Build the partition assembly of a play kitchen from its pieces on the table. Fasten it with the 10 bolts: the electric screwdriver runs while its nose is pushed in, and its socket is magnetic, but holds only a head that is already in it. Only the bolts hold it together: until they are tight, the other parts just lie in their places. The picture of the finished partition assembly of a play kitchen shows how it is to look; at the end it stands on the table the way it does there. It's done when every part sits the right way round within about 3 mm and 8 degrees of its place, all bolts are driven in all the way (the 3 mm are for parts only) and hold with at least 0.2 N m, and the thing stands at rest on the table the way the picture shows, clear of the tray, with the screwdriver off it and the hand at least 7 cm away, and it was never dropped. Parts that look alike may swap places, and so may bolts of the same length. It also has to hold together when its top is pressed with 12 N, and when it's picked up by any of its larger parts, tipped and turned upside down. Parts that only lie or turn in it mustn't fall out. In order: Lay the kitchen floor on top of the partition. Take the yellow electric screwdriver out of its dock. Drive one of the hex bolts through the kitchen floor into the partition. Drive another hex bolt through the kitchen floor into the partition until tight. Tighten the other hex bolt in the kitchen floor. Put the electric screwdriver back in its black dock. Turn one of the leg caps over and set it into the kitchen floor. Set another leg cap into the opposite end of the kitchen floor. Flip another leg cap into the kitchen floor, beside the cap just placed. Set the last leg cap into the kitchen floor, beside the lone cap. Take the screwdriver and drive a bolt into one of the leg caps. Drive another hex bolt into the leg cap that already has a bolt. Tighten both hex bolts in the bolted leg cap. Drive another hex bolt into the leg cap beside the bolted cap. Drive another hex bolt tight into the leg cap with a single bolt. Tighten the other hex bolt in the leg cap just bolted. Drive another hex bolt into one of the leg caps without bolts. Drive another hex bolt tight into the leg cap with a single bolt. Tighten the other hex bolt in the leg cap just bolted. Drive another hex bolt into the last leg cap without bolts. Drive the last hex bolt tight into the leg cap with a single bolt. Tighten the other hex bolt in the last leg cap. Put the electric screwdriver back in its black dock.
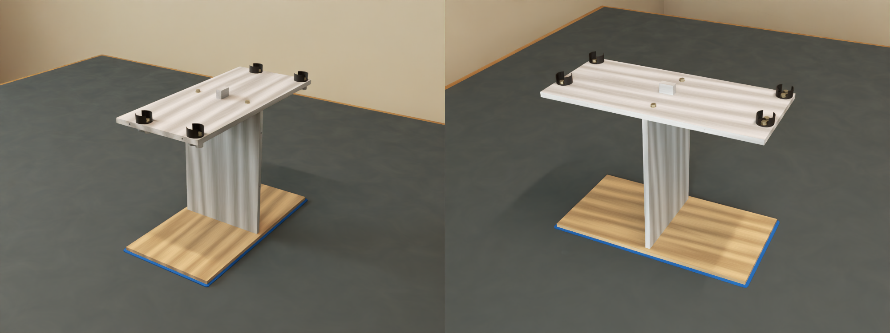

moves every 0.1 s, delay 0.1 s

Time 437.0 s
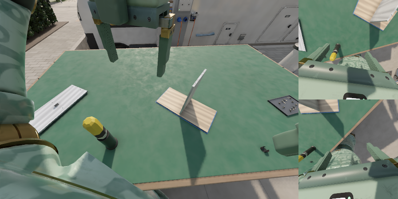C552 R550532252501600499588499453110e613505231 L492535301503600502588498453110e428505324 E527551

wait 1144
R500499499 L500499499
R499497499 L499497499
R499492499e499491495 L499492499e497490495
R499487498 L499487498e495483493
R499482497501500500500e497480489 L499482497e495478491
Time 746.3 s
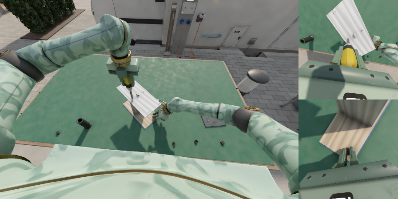C557 R507667325443582506511500599010e588586285 L475591330502600504600498491033e406550310 E505557

L500502500
L500503500
L500504500
L500504500
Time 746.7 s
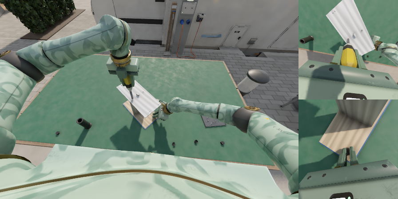C557 R507667325443582506511500599010e588586285 L475592330502600504600498491033e406551310 E505557

hold
L500503500
hold
L499503500
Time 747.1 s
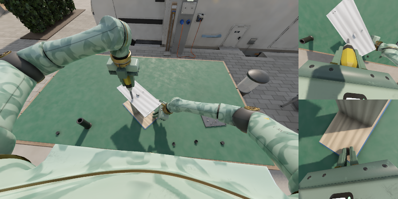C557 R507667325443582506511500599010e587586285 L475592330502600504600498491033e406551310 E505557

hold
hold
L499503500500500501500
hold
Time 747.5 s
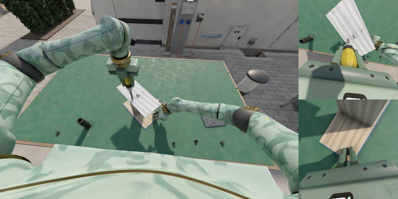C557 R507667325443582506511500599010e587586285 L475592330503600504600498491033e406551310 E505557

hold
hold
hold
hold
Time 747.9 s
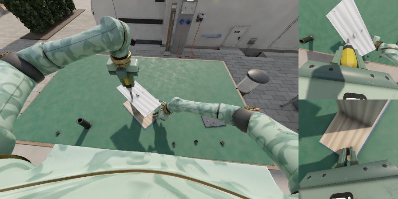C557 R507667325443582506511500599010e587586285 L475592330503600504600498491033e406551310 E505557

hold
hold
L500503500
hold
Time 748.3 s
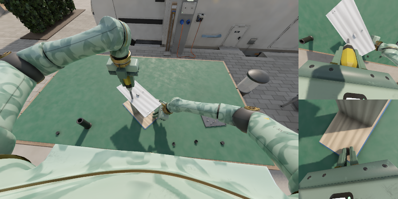C557 R507667325443582506511500599010e587586285 L475592330503600504600498491033e406551310 E505557

hold
hold
hold
hold
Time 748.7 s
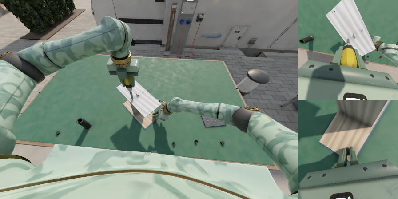C557 R507667325443582506511500599010e587586285 L475593330502600504600498491033e406551310 E505557

hold
hold
hold
hold
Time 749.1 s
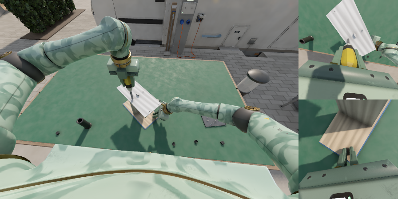C557 R507667325443582506511500599010e587586285 L475593330502600504600498491033e406551310 E505557

hold
hold
hold
hold
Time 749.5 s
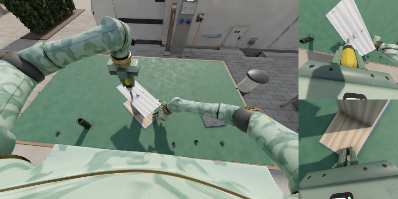C557 R507667325443582506511500599010e587586285 L475593330502600504600498491033e406551310 E505557

hold
hold
L499501500
hold
